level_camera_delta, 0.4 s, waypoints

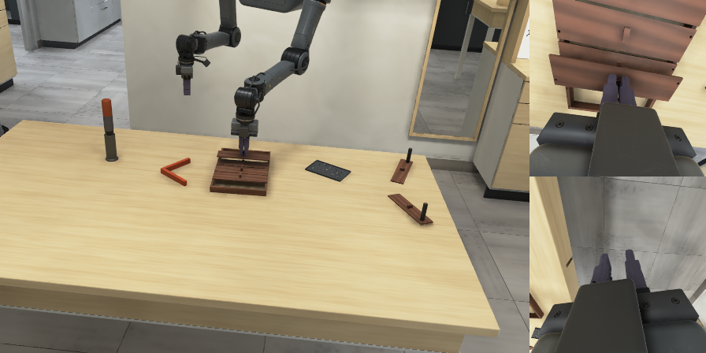R -300 762 2136, 0 100 0, -18 0 98, 25. L -31 822 1686, 0 100 0, -100 0 5, 7. Base. Camera 893, 3 48 88, 100 -6 0

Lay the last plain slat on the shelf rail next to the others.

R500501500 L501504526500499500493 B499500500
